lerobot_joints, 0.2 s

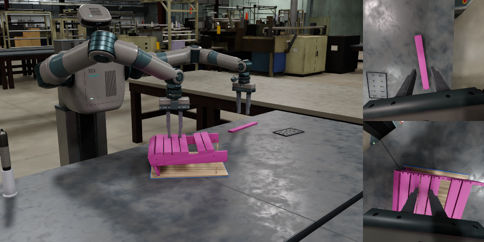R joints 110 -2 -114 95 -71 65 -52, 524 115 112, 1 -1 -100, 63 77 0, 36. L joints 40 98 -50 89 96 -80 -93, 395 746 95, 1 0 -100, -100 -8 -1, 48. Torso joints 615. Base. Camera 1748 -940 582, -72 65 -24, 67 74 -1
{"right_j1.pos": 110.3, "right_j2.pos": -2.2, "right_j3.pos": -114.5, "right_j4.pos": 94.8, "right_j5.pos": -71.0, "right_j6.pos": 65.3, "right_j7.pos": -52.2, "right_grip.pos": 28, "left_j1.pos": 40.2, "left_j2.pos": 97.7, "left_j3.pos": -50.2, "left_j4.pos": 88.7, "left_j5.pos": 96.1, "left_j6.pos": -80.0, "left_j7.pos": -92.6, "left_grip.pos": 38, "t1.pos": 615.5, "forward.pos": 0.0, "left.pos": 0.0, "turn_left.pos": 0.0}

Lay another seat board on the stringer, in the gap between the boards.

{"right_j1.pos": 110.7, "right_j2.pos": -1.7, "right_j3.pos": -114.1, "right_j4.pos": 94.5, "right_j5.pos": -70.5, "right_j6.pos": 65.9, "right_j7.pos": -53.1, "right_grip.pos": 28, "left_j1.pos": 40.2, "left_j2.pos": 97.7, "left_j3.pos": -50.2, "left_j4.pos": 88.7, "left_j5.pos": 96.1, "left_j6.pos": -80.0, "left_j7.pos": -92.6, "left_grip.pos": 38, "t1.pos": 615.5, "forward.pos": 0.0, "left.pos": 0.0, "turn_left.pos": 0.0}
